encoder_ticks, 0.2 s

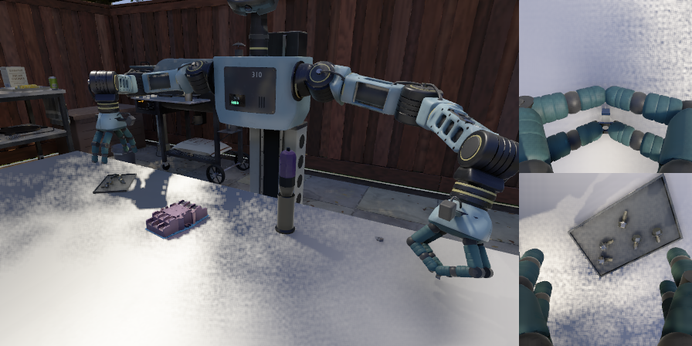R joints 55 78 -53 119 85 -96 29, 401 -329 91, 0 0 -100, 99 17 0, 112, tips 19 -66 131, 19 66 131, -19 66 131, -19 -66 131. L joints 34 80 -38 63 103 -66 40, 484 594 35, 38 -18 -91, -42 -91 0, 0, tips 19 6 108, 19 -7 108, -19 -10 109, -19 10 109. Torso joints 589. Base. Camera 1002 543 375, -82 -46 -34, -49 87 1
2671,2932,1447,3406,3015,960,2381,112,19,-66,131,19,66,131,-19,66,131,-19,-66,131,2433,2954,1621,2770,3214,1293,2504,0,19,6,108,19,-7,108,-19,-10,109,-19,10,109,589,0,0,2048

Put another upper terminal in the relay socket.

2670,2932,1447,3406,3015,960,2381,112,19,-66,131,19,66,131,-19,66,131,-19,-66,131,2482,2979,1647,2803,3197,1215,2527,0,19,6,108,19,-5,107,-19,-9,108,-19,9,108,589,0,0,2048
